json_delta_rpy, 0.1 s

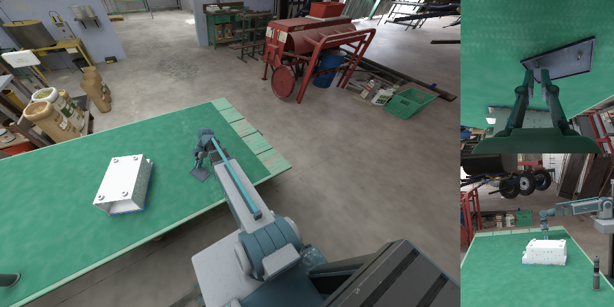R 612 43 38, -3 36 -93, -100 -8 0, 11. Base. Head -28 50. Camera 23 133 806, 57 -31 -76, -47 -88 0

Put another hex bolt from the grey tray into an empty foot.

{"arm": {"position": {"x": 0.4, "y": 1.1, "z": -1.3}}}
